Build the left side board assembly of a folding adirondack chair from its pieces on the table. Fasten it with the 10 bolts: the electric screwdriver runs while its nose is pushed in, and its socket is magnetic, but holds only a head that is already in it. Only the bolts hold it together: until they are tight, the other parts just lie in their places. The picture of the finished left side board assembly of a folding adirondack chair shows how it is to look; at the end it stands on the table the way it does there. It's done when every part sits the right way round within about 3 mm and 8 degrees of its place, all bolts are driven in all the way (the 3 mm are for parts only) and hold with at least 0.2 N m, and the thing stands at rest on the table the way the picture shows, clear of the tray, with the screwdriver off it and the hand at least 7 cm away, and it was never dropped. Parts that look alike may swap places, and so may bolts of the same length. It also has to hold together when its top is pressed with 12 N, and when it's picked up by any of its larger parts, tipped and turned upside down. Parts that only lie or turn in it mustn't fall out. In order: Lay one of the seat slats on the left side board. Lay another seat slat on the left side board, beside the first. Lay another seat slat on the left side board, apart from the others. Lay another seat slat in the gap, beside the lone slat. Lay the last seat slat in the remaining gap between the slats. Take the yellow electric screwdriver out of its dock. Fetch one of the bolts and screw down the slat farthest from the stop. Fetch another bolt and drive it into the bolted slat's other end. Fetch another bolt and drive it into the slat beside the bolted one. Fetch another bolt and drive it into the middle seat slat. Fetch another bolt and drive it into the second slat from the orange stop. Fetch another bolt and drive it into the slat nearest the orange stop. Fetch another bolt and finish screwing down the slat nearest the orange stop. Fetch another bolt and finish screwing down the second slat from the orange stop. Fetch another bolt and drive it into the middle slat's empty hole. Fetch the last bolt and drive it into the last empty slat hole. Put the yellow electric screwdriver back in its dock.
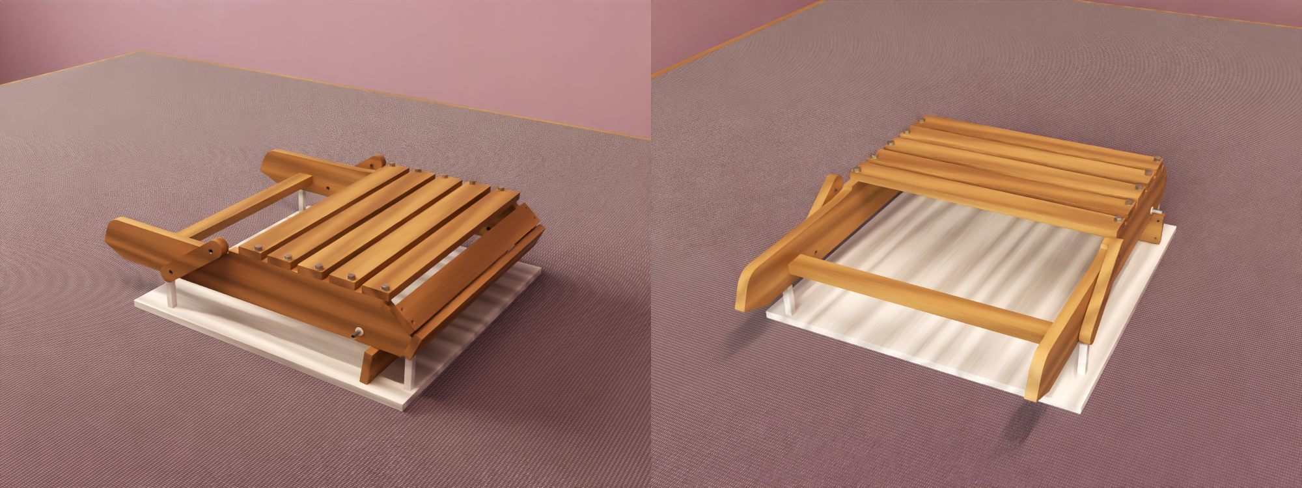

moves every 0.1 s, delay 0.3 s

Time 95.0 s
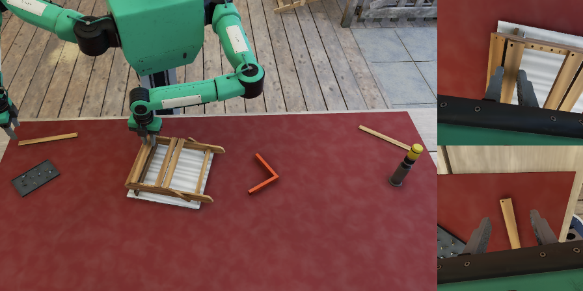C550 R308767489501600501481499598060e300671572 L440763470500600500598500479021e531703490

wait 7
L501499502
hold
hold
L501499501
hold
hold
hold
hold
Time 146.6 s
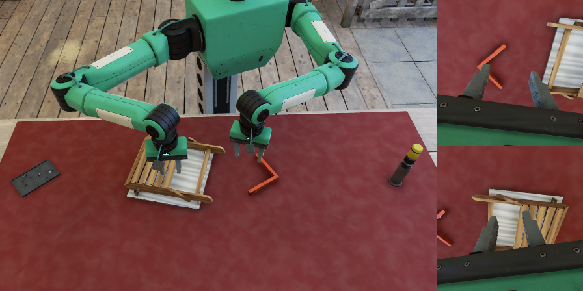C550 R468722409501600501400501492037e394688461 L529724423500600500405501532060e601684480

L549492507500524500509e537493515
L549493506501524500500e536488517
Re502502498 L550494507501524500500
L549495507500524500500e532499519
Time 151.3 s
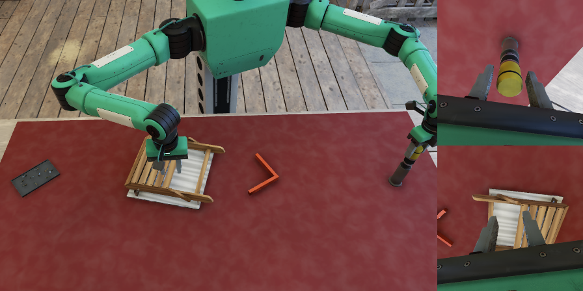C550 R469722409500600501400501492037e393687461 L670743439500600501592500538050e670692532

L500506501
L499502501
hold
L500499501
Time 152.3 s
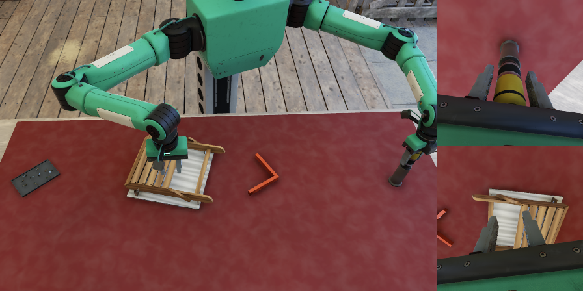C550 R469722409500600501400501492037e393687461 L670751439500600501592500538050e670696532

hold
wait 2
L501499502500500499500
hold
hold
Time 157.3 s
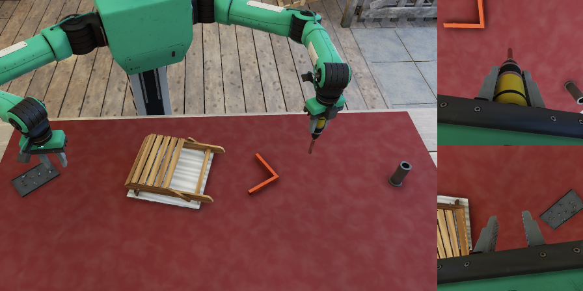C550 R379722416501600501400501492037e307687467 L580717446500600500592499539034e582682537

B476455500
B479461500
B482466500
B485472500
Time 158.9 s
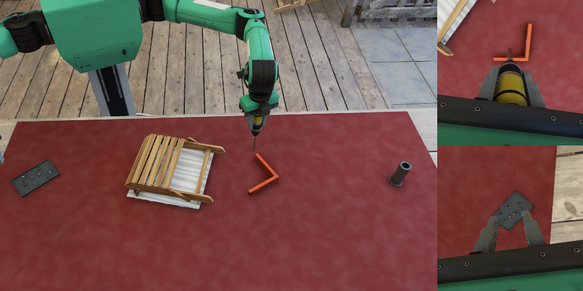C550 R334722419500600501400501492037e258687470 L535717449500600501592499539034e533682541

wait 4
R499502504500498500500
R498507509500496500540
R498515515500493500540
R498522519500490500540
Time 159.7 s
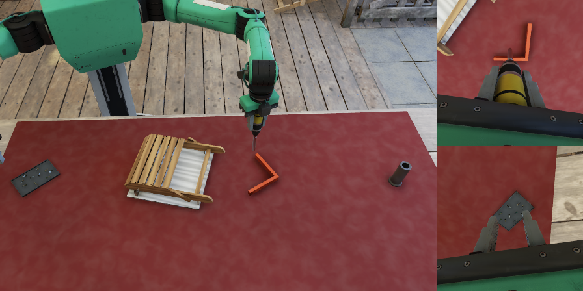C550 R334722419500600501400501491037e258687470 L535717450500600501592500539034e533682541

R497529525500487500526
R497535530500484500500
R496536531500484500500
R496536532500484500500
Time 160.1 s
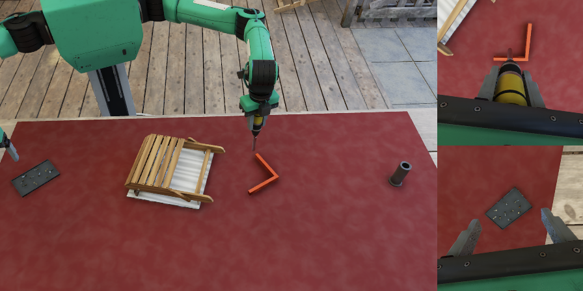C550 R333731426500600501402500479100e255689474 L535717450500600501592500539034e533682541

R497536532500483500500
R496535531500483499500
R496534527500485499500
R497533523500487500500
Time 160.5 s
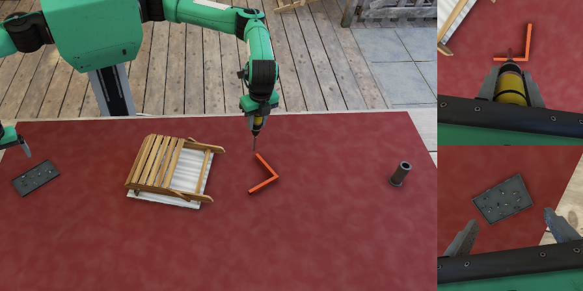C550 R331747439500600501411500455100e249691481 L535717450500600501592500539034e533682541

R497530519500489500500
R498526515500493500500
R499518508500496500500
R500512503
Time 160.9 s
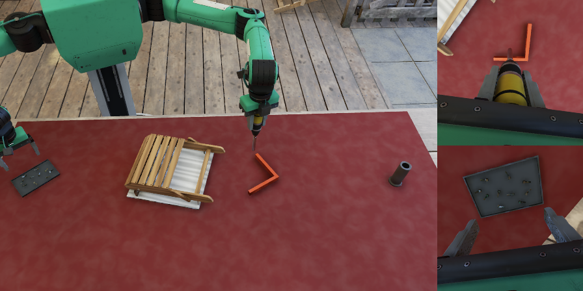C550 R330763450500600501423500436100e246692487 L535717450500600500592500539034e533682541

R500505501
hold
hold
R500499501
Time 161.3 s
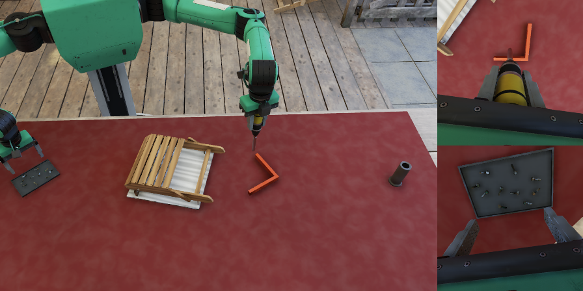C550 R330770453500600501427501432100e246693487 L535717449500600501592500539034e533682541

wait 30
R500499501500501500503
R502500502500505500500
R504501503500510500460
R508502503499517500460
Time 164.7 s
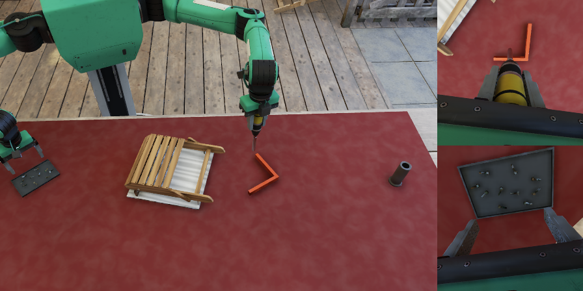C550 R330770453500600501427501432100e246693487 L535717450500600501592500539034e533682541

R511502504499523500460
R513503505500529500460e509504487
R515504506500533500463
R516504506500534500500
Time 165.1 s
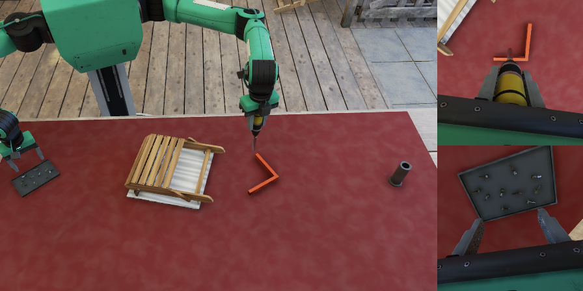C550 R332771454500600501417500445071e247694485 L535717450500600501592500539034e533682541

R515505506500533500500
R513504505500529500500
R510504505500522500500
R507503503500514500500
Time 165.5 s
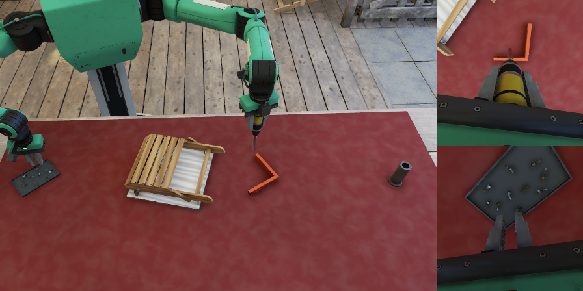C550 R338773456500600501401500489015e251697480 L535717450500600501592500539034e533681541

R504502502500508500500e505500494
R502500501499504500500
R500499501
hold
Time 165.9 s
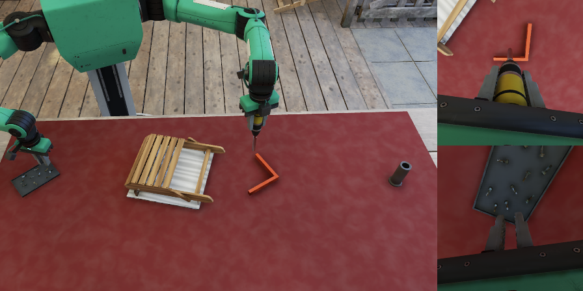C550 R343775457500600501403499524015e254700476 L535717450500600501592500539034e533681541

hold
hold
hold
hold
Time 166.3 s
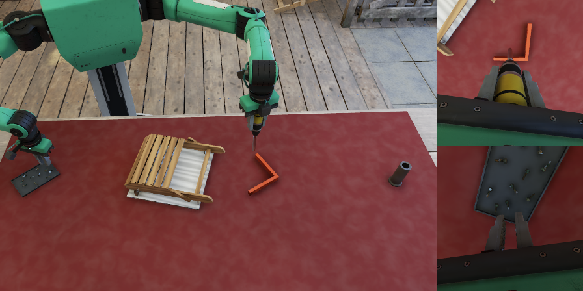C550 R343776457500600500404500527015e254699476 L535717450500600501592500539034e533681541

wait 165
R500500501500499500494
R500502500500495500500
R499505498500491500500
R499508498500489500500
R498509498500489500500
R498509499500490500500
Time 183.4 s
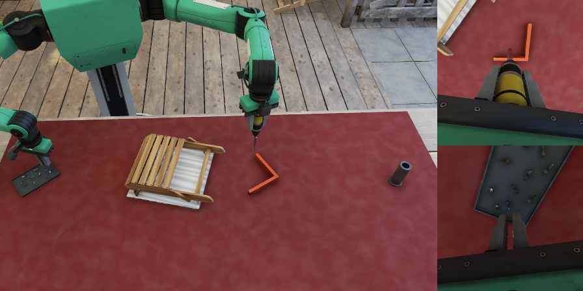C550 R343776457500600500402500522009e254699476 L535717450500600500592500539034e533681541

R498508500500493500500
R499505500
R499502501
hold
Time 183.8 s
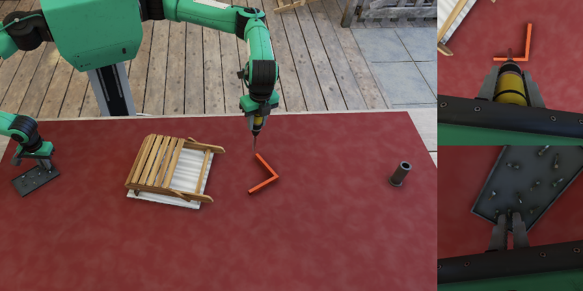C550 R343781456500600501400500506009e255701475 L535717450500600501592500539034e533681541

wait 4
R500500500
hold
R500501501
hold
hold
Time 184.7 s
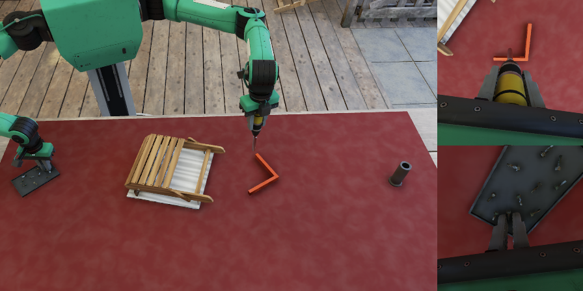C550 R342782456500600501400499505009e255701475 L535717450500600500592500539034e533681541

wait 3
R500501501500499500503
R500501501500499500503
R500501501500500499497
hold
R500501501
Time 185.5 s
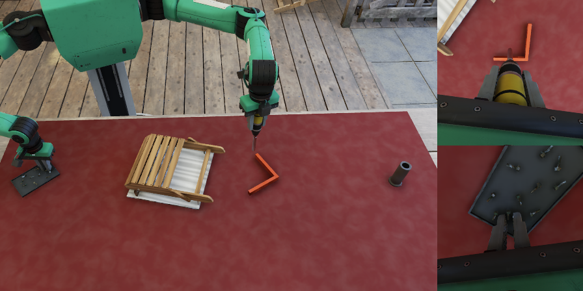C550 R342782456499600500400499505011e255701475 L535717450500600500592500539034e533681541

hold
R500501500
R499501499
R499500497
R498500497
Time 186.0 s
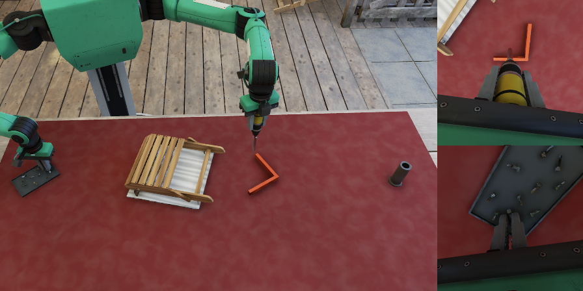C550 R342782456500600500400500505006e255701476 L535717450500600500592500539034e533681541

R498500497500500500500
hold
R500501501500500500495
hold
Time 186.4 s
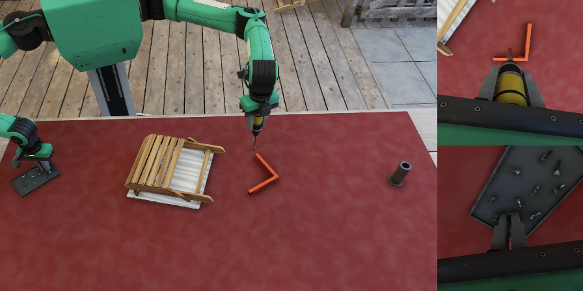C550 R342782455500600501400500505005e255701476 L535717450500600500592500539034e533681541

hold
hold
hold
hold
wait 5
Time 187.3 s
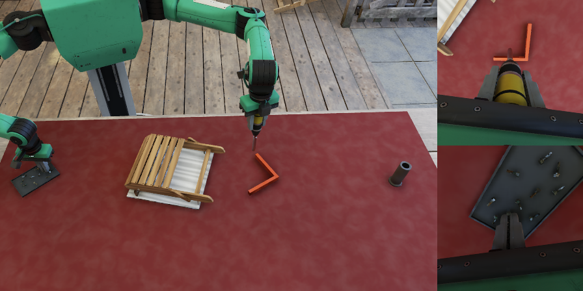C550 R342782454500600500400500505002e255701476 L535717450500600500592500539034e533681541

R500499501 L498497501
R500495502 L494496502
R501490502500499499500 L488495502
R504485501501496497500 L479494503
R510484501501492495500 L470494503
R518485501502487490500 L460495502
R524486501503481486500 L454496501
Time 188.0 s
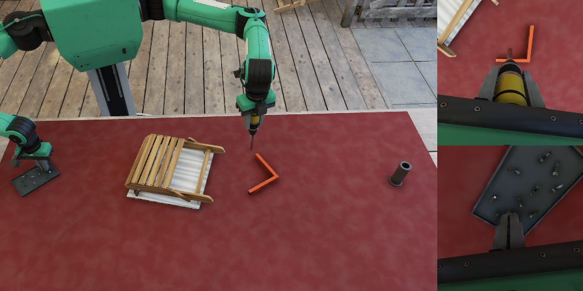C550 R342779455501600501400501503002e254700476 L531716450500600500592499539034e533681541

R529488501502476482500 L451496502
R532490502501474479500 L450496503
R534490503500474478500 L452496505e493496489
R535490502498474477500 L452496505e493488490
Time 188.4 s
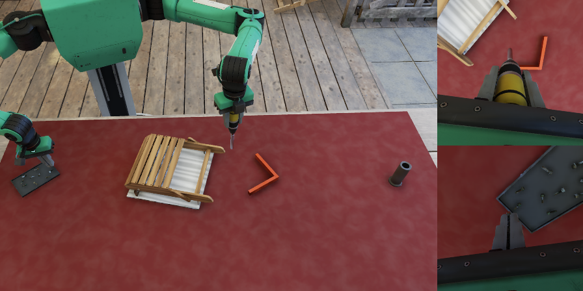C550 R351773455517598507404518480002e254699476 L513715450501600500592499539034e532681539

R535490502495475476500 L452496504
R534490502494477475500 L452497503500501501500
R534490502492478474500 L451497503e486497481
R534489502490479474500 L450497503
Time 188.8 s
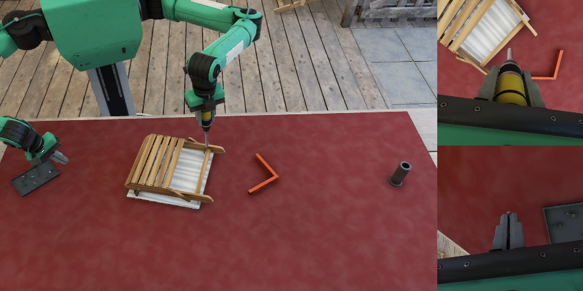C550 R366769455544588518430546445002e255700475 L492713452501600500592499539034e530679535

R533488501489480473500 L451497504
R533488501488482473500 L452497505
R532488501486484473500 L451497505
R532488501485485472500 L451496505
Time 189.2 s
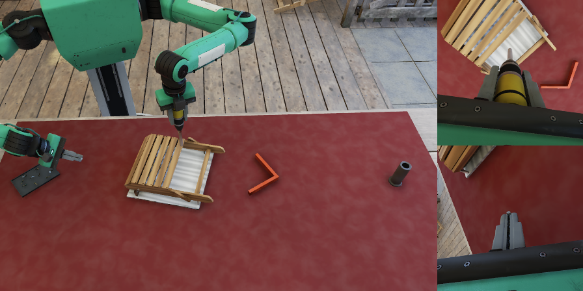C550 R381764455568569527474556422002e258705473 L470713452500600500592500538034e524677527

R532488500484487471500 L451495506
R531489500483490472500e519537499 L451495505e474493478
R530489501484492473500 L451496504
R529489503486494476500 L452497504
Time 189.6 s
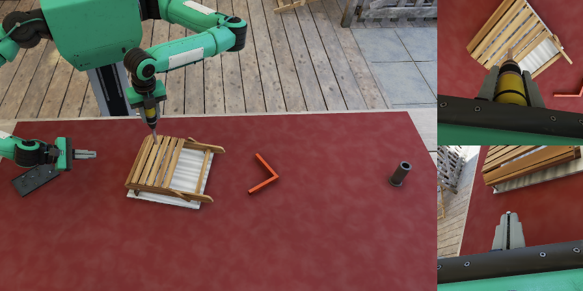C550 R395759455584542533516540410002e264715471 L448712454500600500592500538034e515676518

R526491504489496482500 L455499504
R522494504492498488500 L461501504
R515497504495499494500 L470505503
R509498504498500498500 L480508502
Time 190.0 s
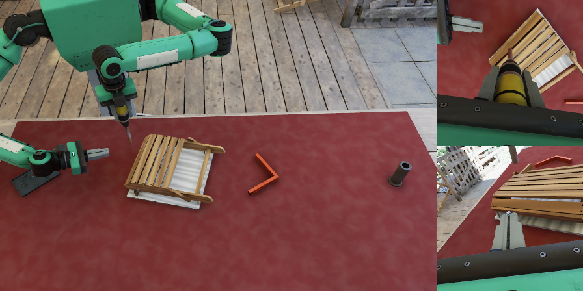C550 R408755455592516537536510407002e272732472 L426711455500600500592500538034e503673508

R505499503 L490509502
R502499502 L497508502
L500505502
L501502502
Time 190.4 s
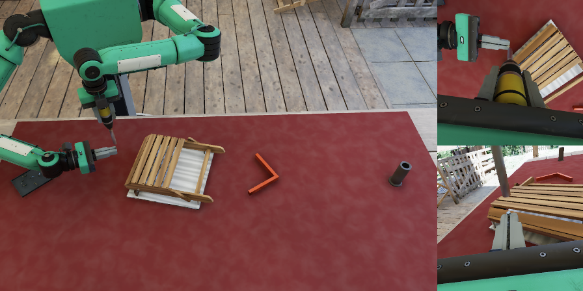C550 R414754456592510537537501407002e278739472 L414715456500600500592500538034e494673502

L501500502
hold
hold
hold
